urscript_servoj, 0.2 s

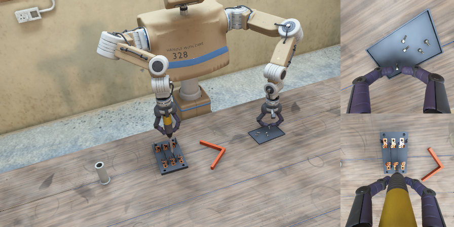R joints 120 24 -125 98 -64 22 76, 421 -237 194, 0 0 -100, 8 100 1, 26, tips 0 -22 146, 0 21 146. L joints 94 28 -127 91 -54 1 -141, 400 268 19, 0 0 -100, -40 -92 0, 14, tips 0 16 130, 0 -15 130. Torso joints 494. Base. Camera 1372 -416 1025, -78 16 -61, 29 95 -12
servoj([2.0873, 0.4268, -2.1753, 1.7074, -1.1208, 0.3845, 1.3187]) # right
rq_move(202) # right
set_thumb([0.000, -0.022, 0.146]) # right
set_index([0.000, 0.021, 0.146]) # right
servoj([1.6343, 0.4867, -2.2117, 1.5868, -0.9468, 0.0243, -2.4571]) # left
rq_move(226) # left
set_thumb([0.000, 0.016, 0.130]) # left
set_index([0.000, -0.015, 0.130]) # left
set_torso([0.494])
set_base([0.000, 0.000, 0.0000])

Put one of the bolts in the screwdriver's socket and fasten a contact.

servoj([2.0610, 0.4258, -2.1781, 1.7075, -1.1085, 0.3590, 1.3231]) # right
rq_move(232) # right
set_thumb([0.000, 0.000, 0.137]) # right
set_index([0.000, -0.011, 0.131]) # right
set_thumb([0.000, 0.016, 0.129]) # left
